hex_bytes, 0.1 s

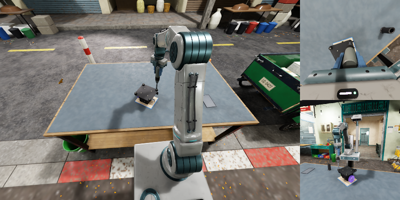R 59 461 626, 0 100 0, 74 0 -68, 36. Base. Camera 758, 0 78 62, 100 0 0

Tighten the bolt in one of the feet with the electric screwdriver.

800800800800800800C3C800800800
